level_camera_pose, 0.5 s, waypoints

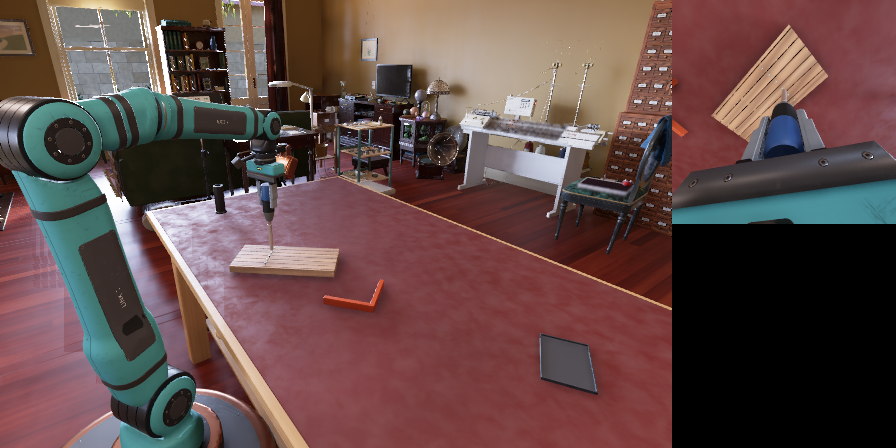R -203 384 1098, 0 100 1, -80 -1 60, 35. Base. Camera 578, 0 38 92, 100 0 0
R449596524500600501420499560035 B500500500

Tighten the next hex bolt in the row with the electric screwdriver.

R449597522500600501420499560026
